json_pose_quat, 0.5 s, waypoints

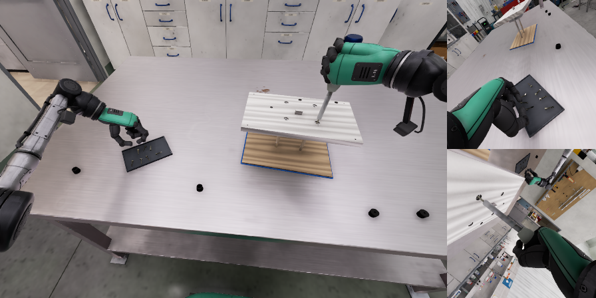R 626 -184 293, 99 8 -11, -10 98 -16, 0, tips 35 64 102, 20 38 67, 5 37 67, -9 33 63, -22 31 60. L 552 351 31, -16 -11 -98, -41 91 -3, 3, tips 18 -34 106, 18 -61 108, 6 -43 74, -10 -41 66, -21 -39 60. Base. Head 6 39. Camera 158 9 491, 66 9 -75, 11 -99 -2
{"right": {"position": [0.626, -0.184, 0.293], "rotation": [0.668, -0.090, 0.739, -0.026], "gripper": 0.000, "thumb": [0.035, 0.064, 0.102], "index": [0.020, 0.038, 0.067], "middle": [0.005, 0.037, 0.067], "ring": [-0.009, 0.033, 0.063], "little": [-0.022, 0.031, 0.060]}, "left": {"position": [0.552, 0.351, 0.031], "rotation": [0.090, 0.206, -0.974, 0.035], "gripper": 0.003, "thumb": [0.018, -0.034, 0.106], "index": [0.018, -0.061, 0.108], "middle": [0.006, -0.043, 0.074], "ring": [-0.010, -0.041, 0.066], "little": [-0.021, -0.039, 0.060]}, "base": [0.000, 0.000, 0.000], "head": [0.109, 0.678]}

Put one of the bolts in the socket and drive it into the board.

{"right": {"position": [0.626, -0.184, 0.288], "rotation": [0.665, -0.089, 0.741, -0.027], "thumb": [0.034, 0.065, 0.102], "index": [0.021, 0.045, 0.057], "middle": [0.005, 0.044, 0.060], "ring": [-0.011, 0.043, 0.054], "little": [-0.023, 0.041, 0.048]}, "left": {"position": [0.552, 0.351, 0.032], "gripper": 0.004}, "head": [0.111, 0.678]}
